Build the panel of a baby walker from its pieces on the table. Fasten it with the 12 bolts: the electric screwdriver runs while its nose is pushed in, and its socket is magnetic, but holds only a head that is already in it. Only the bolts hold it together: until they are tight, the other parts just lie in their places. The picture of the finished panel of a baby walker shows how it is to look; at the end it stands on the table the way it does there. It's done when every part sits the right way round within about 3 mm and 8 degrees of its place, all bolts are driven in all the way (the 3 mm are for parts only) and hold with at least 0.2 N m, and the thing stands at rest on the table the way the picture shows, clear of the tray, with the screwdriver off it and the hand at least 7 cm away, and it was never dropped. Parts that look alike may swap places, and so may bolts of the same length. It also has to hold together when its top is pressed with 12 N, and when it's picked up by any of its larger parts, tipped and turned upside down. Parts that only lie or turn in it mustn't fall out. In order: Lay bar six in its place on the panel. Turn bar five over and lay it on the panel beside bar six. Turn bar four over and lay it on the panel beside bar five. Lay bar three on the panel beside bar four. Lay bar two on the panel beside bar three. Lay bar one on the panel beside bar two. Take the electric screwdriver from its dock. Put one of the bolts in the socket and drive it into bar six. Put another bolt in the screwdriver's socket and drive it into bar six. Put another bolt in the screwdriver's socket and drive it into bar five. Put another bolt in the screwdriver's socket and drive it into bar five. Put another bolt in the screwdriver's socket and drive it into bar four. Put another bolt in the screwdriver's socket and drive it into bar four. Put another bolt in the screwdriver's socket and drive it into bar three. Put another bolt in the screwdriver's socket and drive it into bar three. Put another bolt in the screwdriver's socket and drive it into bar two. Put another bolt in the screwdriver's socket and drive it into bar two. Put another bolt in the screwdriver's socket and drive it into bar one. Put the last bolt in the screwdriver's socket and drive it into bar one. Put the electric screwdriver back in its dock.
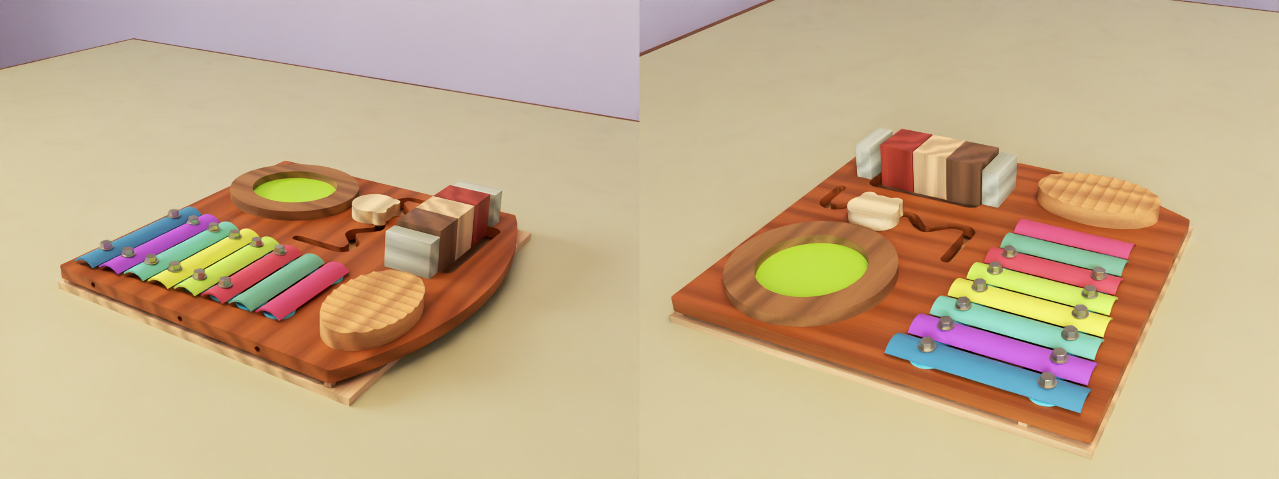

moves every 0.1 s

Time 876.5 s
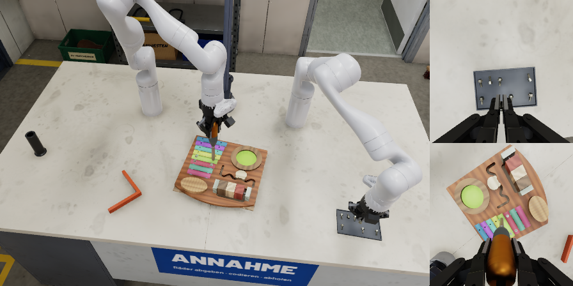C548 R499726467501600499428500431034e431613491 L625756400503598518597501476004e585643443

hold
R499504500
hold
R499504500
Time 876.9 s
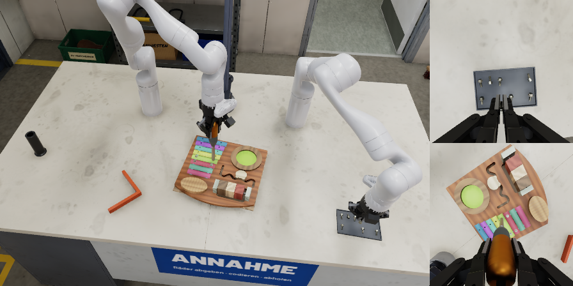C548 R499726467501600499428500431034e432613491 L625756400503598518597501476004e585643443

hold
R499504500
hold
R500504500
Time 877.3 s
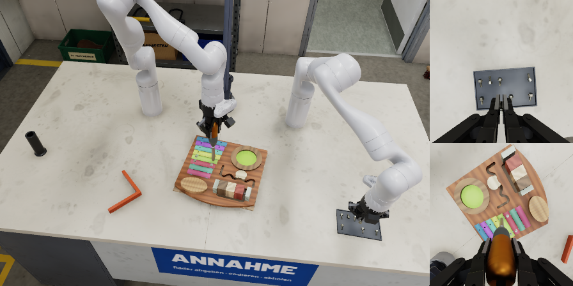C548 R499726467501600499428500431034e432613491 L625756400503598518597501476004e585643443

L499500502500501501500
R500504500 L496500505499503502500
R499504500 L492500510499505505500
R499504500 L486500517498509508500
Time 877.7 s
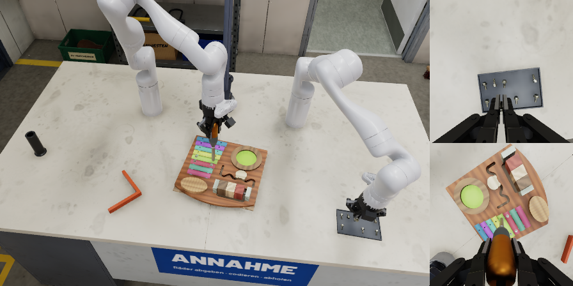C548 R499727467501600499428500431034e432613491 L623756403499599517595506471004e585640445

L483500523498512510500
R499504501 L480499525497513511500
L480498526498513512500
L480498526498513512500
